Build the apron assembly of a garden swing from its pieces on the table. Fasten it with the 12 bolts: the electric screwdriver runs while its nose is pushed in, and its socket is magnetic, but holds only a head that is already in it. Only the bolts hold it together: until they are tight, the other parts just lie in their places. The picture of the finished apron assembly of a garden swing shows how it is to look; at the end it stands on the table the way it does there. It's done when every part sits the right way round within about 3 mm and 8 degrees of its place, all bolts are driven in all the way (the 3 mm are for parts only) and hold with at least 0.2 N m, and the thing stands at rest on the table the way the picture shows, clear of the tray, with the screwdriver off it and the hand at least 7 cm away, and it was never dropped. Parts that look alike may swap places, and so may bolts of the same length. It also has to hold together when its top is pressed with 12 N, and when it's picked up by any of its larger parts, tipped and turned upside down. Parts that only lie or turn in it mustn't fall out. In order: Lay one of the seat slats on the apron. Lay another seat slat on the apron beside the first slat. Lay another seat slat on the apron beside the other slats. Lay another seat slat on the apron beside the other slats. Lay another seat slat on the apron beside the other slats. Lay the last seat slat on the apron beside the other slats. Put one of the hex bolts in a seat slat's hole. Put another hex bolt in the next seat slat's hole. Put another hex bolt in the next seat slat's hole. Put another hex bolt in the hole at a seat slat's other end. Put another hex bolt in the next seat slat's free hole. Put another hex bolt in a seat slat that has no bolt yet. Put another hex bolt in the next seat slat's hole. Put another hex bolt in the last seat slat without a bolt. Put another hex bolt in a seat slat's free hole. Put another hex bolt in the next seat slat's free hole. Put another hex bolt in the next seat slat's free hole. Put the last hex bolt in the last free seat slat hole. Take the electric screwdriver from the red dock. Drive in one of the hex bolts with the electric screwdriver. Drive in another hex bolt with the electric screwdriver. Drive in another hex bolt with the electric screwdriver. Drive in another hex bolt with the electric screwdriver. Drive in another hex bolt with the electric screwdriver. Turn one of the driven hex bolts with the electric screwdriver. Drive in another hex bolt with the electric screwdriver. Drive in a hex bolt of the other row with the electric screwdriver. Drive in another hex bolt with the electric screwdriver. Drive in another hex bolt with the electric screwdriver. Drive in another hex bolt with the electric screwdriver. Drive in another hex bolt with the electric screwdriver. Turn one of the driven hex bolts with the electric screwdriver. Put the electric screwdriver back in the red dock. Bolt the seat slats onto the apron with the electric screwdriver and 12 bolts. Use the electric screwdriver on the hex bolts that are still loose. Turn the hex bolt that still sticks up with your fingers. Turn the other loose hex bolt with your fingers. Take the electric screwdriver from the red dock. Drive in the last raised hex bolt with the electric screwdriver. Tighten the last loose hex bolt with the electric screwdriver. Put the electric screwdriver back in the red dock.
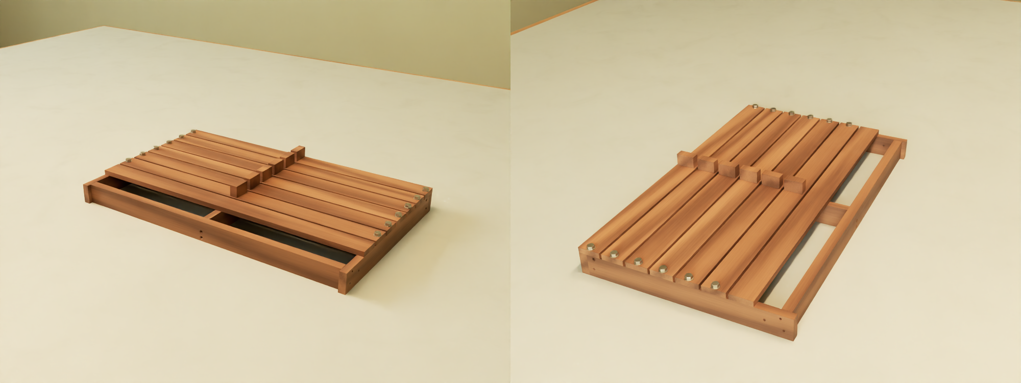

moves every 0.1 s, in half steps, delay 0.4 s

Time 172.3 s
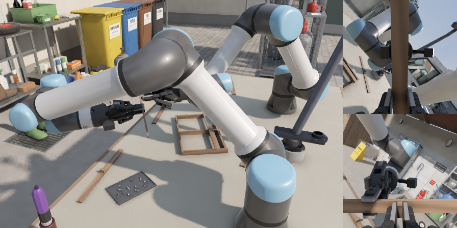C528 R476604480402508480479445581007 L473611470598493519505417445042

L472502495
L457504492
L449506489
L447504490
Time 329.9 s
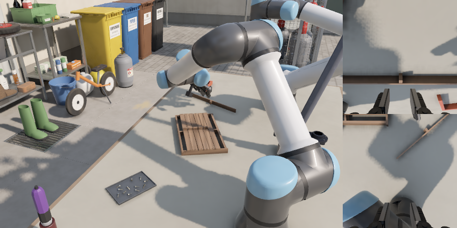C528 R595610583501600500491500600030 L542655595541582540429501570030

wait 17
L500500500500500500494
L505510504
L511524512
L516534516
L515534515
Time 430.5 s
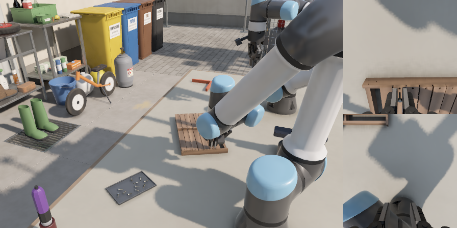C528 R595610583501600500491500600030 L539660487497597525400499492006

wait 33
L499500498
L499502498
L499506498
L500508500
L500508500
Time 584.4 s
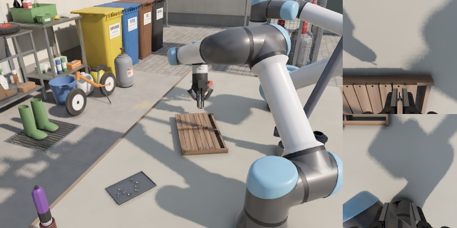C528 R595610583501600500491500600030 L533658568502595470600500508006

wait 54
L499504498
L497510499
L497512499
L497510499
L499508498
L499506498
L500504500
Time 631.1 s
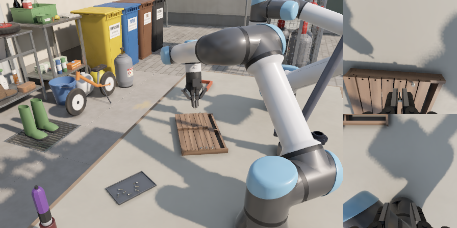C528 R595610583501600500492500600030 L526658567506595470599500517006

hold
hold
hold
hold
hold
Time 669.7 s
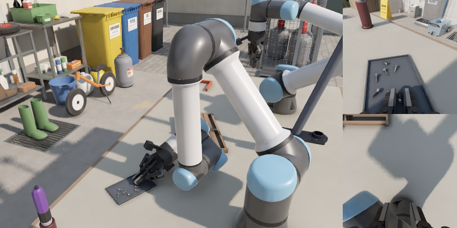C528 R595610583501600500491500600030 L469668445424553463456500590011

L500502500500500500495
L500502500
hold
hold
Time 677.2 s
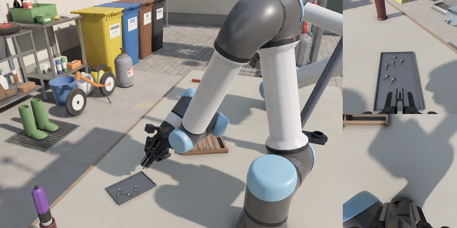C528 R595610583501600500491500600030 L478655452445572457438499578006

L537494530522476479500
L534494529523476480500
L536494528526476481500
L537498525527476483500
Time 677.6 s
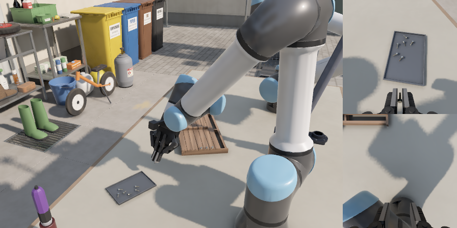C528 R595610583501600500491500600030 L487653458466585460424500565006

L535498526526476486500
L533496527526476486500
L534496529526476486500
L535498531528476489500
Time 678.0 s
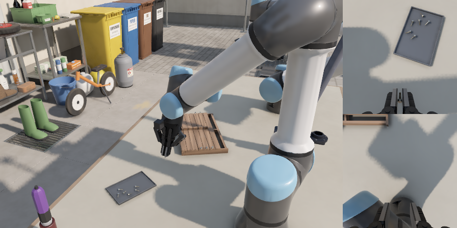C528 R595610583501600500491500600030 L495651464484595472413500550006

L534498529529476491500
L534496529529476491500
L534498529529476491500
L536498528528476494500
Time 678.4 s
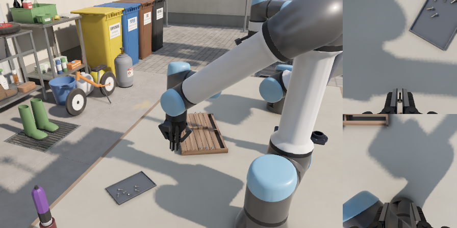C528 R595610583501600500491500600030 L503650470497599489406501533006

L537500530530476497500
L537504530530476497500
L539512529529478498500
L538524532528478501500
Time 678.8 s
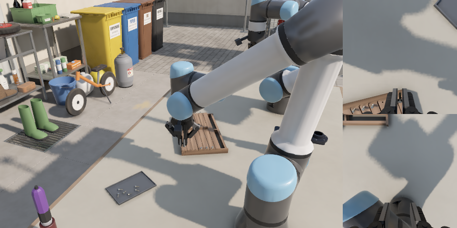C528 R595610583501600500491501600030 L511649476503599510401501515006

L530536525519484501500
L516544512509494500500
L505534504504500500500
hold
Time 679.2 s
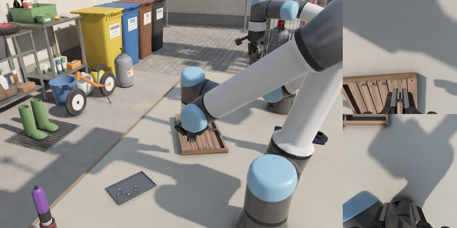C528 R595610583501600500491501600030 L519651483501595530400501497006

hold
hold
hold
hold
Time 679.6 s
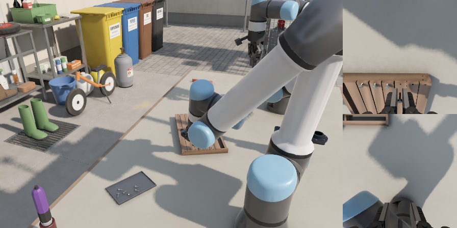C528 R595610583501600500491500600030 L523658485499593537400502492006

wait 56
L500504500
L498510501
L497512499
L499510498
L500510500
L500508500
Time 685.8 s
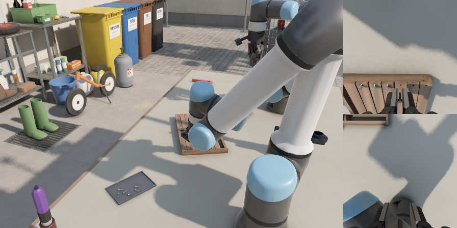C528 R595610583501600500491500600030 L522659485499593537400502493006

hold
hold
L500500500
hold
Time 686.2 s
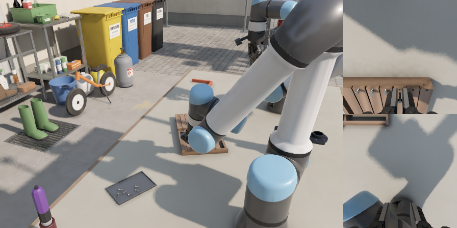C528 R595610583501600500491500600030 L522661485499593537400502493006

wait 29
L500504500
L500510500
L500510500
L500506500
L500504500
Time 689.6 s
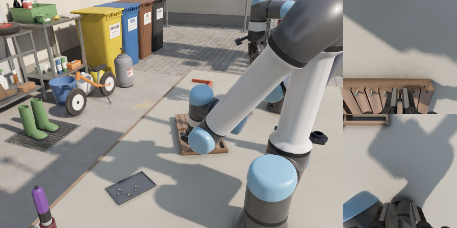C528 R595610583501600500491500600030 L522661485499593537400502493006

L500506500
hold
L500502500
hold
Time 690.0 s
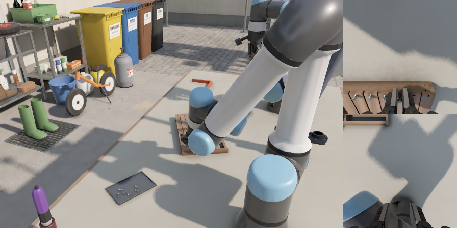C528 R595610583501600500491500600030 L522663485499593537400502493006

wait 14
L500500500
L500500500500500500505
L500500500500500500504
hold
hold
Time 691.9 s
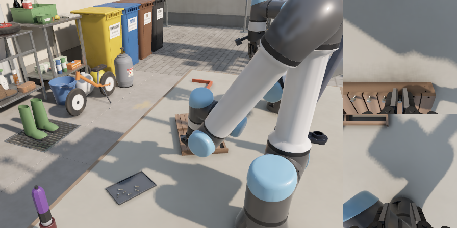C528 R595610583501600500491500600030 L522663485499593537400502493006

hold
hold
hold
hold
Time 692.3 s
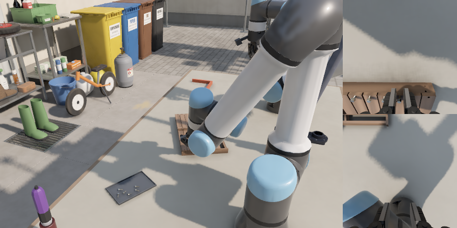C528 R595610583501600500491500600030 L522663485499593537400502493010

hold
hold
hold
hold
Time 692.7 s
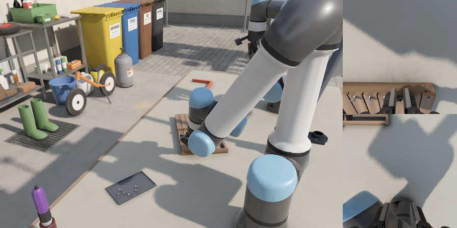C528 R595610583501600500491500600030 L522663485499593537400502493010

hold
hold
hold
hold
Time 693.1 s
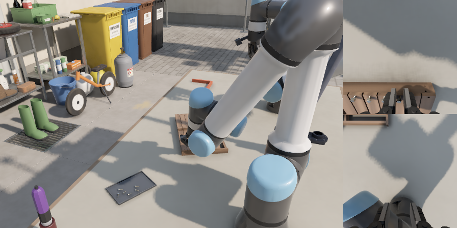C528 R595610583501600500491500600030 L522663485499593537400502493010

hold
hold
hold
hold
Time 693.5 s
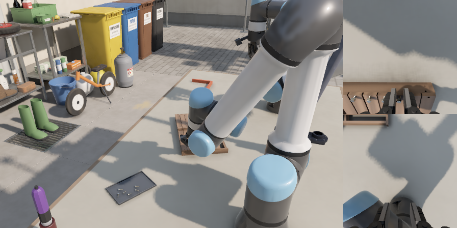C528 R595610583501600500491500600030 L522663485499593537400502493010

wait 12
L500498500
L499478498
L495456496498498501500
L480452484491490500500
L463464470483482498500
L457476467477476495500
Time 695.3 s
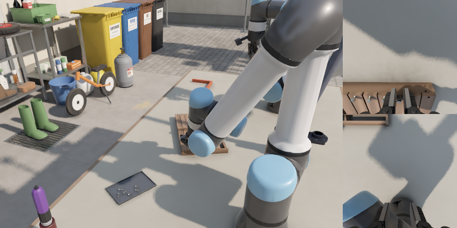C528 R595610583501600500491500600030 L522663485499593537400502493010

L462488468474474494512
L466494471472474495500
L467498473474474494500
L464498472473472492500
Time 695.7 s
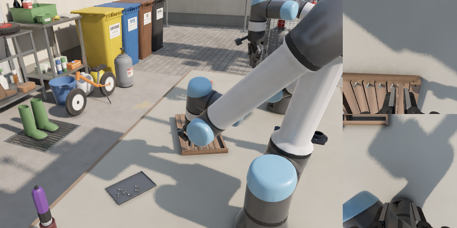C528 R595610583501600500492500600030 L517654481496596529401501483010

L465498469474472489500
L466498471475472488500
L466500471475472488500
L468500470476474486500
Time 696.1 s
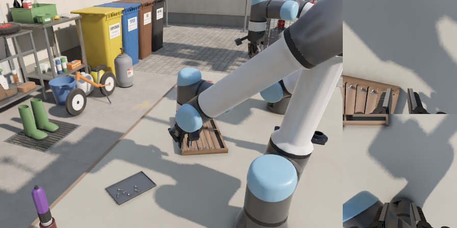C528 R595610583501600500491500600030 L509653474498599510407501464022

L468496470478474485500
L466496471478474485500
L467498473479474482500
L468500472479474482500
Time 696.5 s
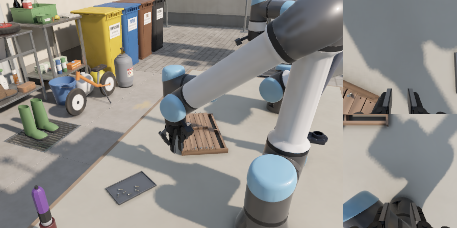C528 R595610583501600500491500600030 L502652468506600492417501445022

L468500474480474481500
L469500476482474480500
L469502476484472479500
L467502477484472479500
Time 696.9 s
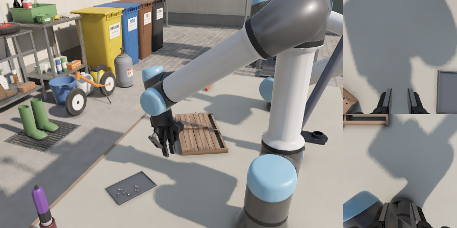C528 R595610583501600500491500600030 L495652462522596480429501429022

L467502477485474476500
L469502476487474475500
L470502475489474476500
L469504476489474476500
